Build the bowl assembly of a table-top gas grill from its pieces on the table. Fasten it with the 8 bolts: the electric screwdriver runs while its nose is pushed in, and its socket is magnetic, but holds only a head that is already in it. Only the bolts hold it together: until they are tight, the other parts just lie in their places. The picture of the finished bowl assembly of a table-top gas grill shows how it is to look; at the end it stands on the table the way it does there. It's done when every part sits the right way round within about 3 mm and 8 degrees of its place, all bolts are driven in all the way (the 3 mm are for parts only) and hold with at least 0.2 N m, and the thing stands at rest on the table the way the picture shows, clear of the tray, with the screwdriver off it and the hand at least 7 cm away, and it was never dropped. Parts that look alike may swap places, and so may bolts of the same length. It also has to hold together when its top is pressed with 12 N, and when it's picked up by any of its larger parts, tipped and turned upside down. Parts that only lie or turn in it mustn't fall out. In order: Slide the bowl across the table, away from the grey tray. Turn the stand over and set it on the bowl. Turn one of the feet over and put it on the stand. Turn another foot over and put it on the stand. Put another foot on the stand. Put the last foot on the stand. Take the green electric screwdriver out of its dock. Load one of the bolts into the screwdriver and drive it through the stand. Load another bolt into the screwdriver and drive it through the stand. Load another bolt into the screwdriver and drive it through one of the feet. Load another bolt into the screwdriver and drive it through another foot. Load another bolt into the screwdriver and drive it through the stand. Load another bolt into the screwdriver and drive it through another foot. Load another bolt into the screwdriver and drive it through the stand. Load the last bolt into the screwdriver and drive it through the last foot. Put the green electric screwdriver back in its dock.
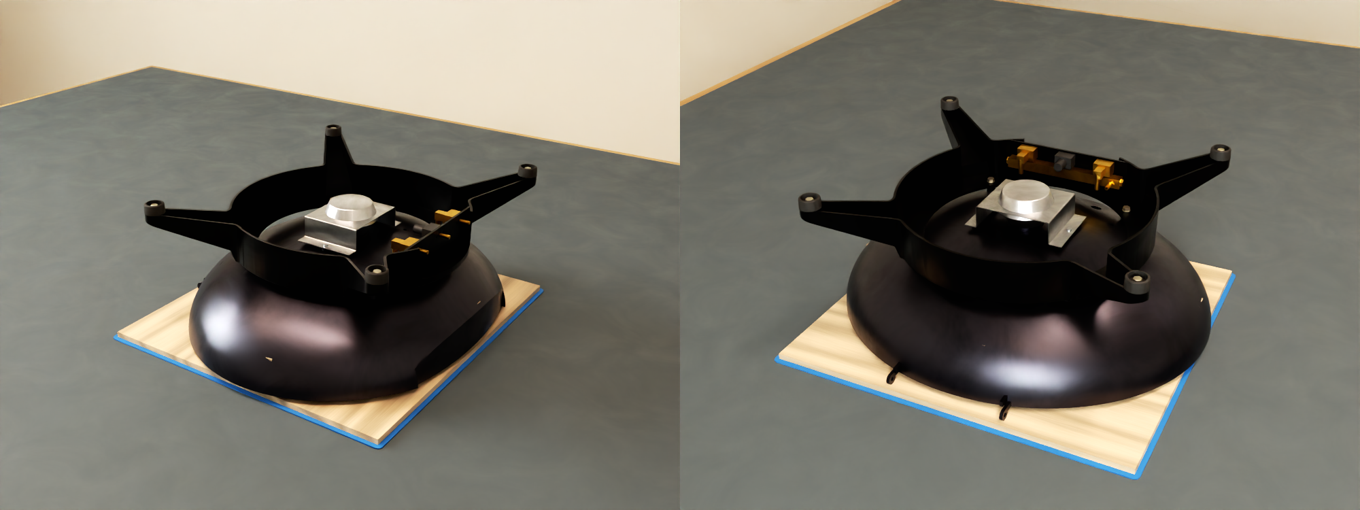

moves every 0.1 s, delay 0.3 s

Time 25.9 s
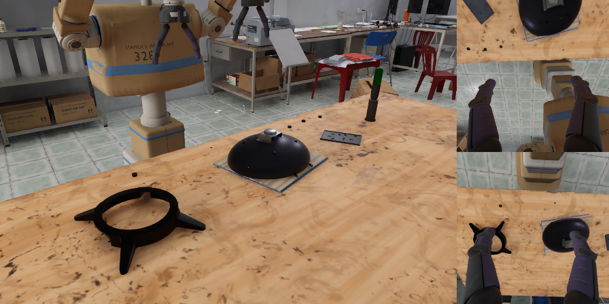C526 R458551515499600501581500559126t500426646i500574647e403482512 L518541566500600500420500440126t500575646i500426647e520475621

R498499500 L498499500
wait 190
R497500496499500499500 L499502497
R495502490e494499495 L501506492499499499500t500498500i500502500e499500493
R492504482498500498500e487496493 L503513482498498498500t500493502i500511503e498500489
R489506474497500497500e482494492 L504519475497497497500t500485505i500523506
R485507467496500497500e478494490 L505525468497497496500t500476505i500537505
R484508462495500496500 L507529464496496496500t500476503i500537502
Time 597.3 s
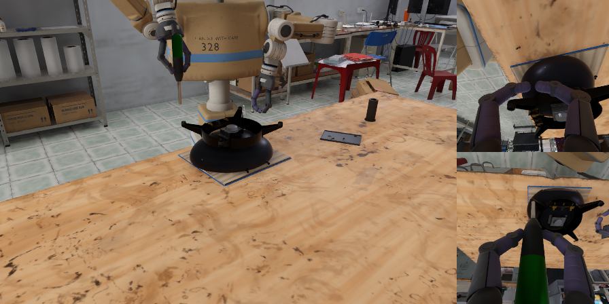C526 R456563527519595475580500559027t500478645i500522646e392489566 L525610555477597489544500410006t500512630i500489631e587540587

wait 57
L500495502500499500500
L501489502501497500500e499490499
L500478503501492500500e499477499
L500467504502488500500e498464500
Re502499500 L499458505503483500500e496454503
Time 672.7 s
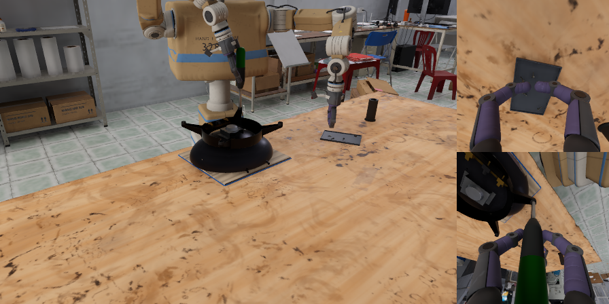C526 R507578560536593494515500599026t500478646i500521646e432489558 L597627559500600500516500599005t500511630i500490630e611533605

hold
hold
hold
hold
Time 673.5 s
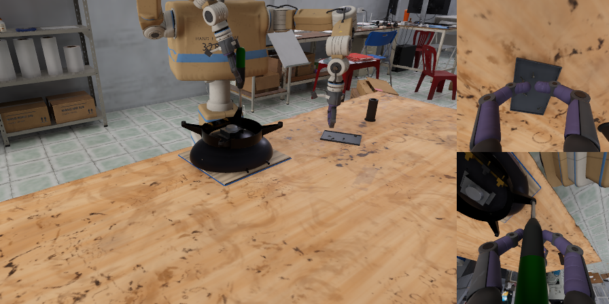C526 R507578560536593494515500599026t500478646i500521646e432489558 L597627559500600500516500599005t500511630i500490630e611533605

hold
hold
hold
hold
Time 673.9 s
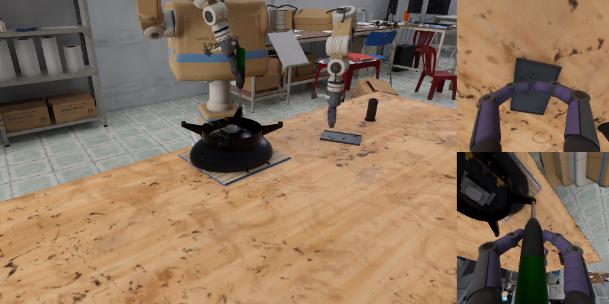C526 R507578560536593494515500599026t500478646i500521646e432489558 L597627559500600500516500599005t500511630i500490630e611533605

hold
hold
hold
hold
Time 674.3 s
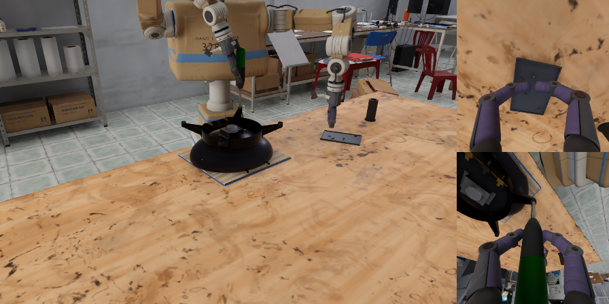C526 R507578560536593494515500599026t500478646i500521646e432489558 L597627559500600500516500599005t500511630i500490630e611533605

hold
hold
hold
hold
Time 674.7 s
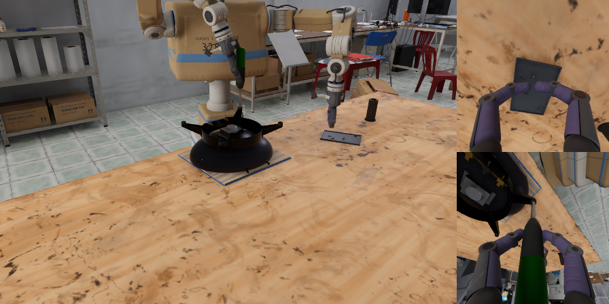C526 R507578560536593494515500599026t500478646i500521646e432489558 L597627559500600500516500599005t500511630i500490630e611533605

hold
hold
hold
hold
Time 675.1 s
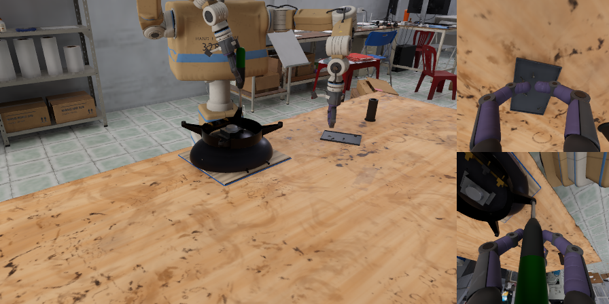C526 R507578560536593494515500599026t500478646i500521646e432489558 L597627559500600500516500599005t500511630i500490630e611533605

hold
Rt500528487
hold
hold
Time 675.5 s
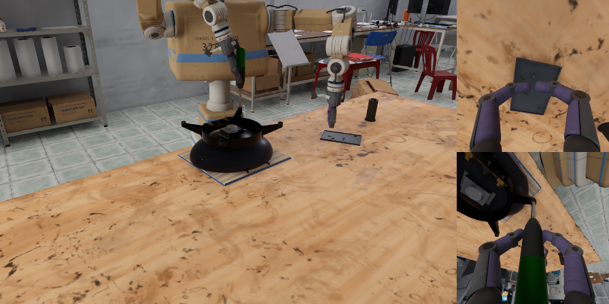C526 R507578560536593494515500599026t500478646i500521646e432489558 L597627559500600500516500599005t500511630i500490630e611533605

hold
hold
hold
hold
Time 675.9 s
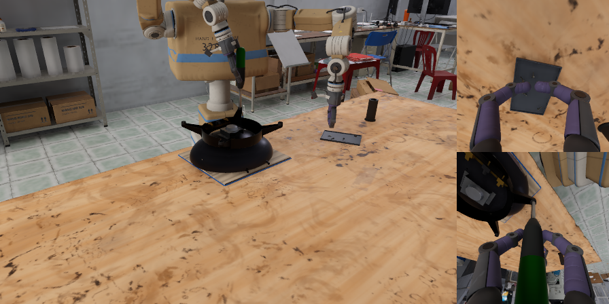C526 R507578560536593494515500599026t500478645i500521646e432489558 L597627559500600500516500599005t500511630i500490630e611533605

hold
hold
hold
hold
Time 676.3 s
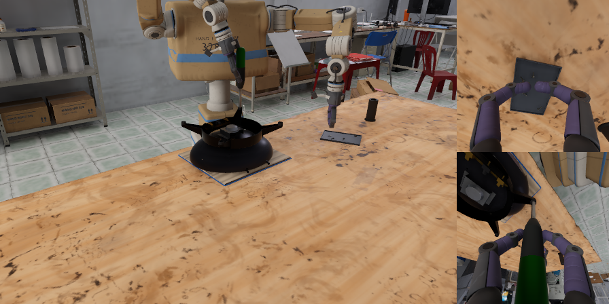C526 R507578560536593494515500599026t500478645i500521646e432489558 L597627559500600500516500599005t500511630i500490630e611533605

L499500500
L499504500
R499500501 L498509500
R500500501 L499515501
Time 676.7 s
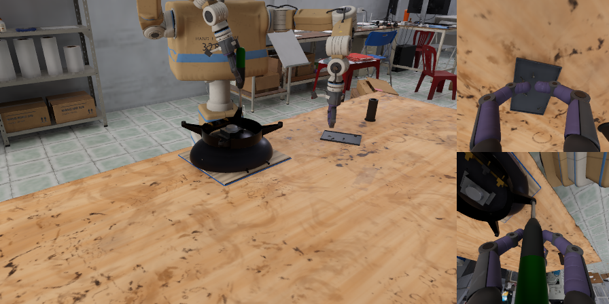C526 R507578560536593494515500599026t500478645i500521646e432489558 L597627559500600500516500599005t500511630i500490630e611533605

R501499501 L499518501
R501498501 L498518501
R500496501 L498513500
R498494501 L499508500
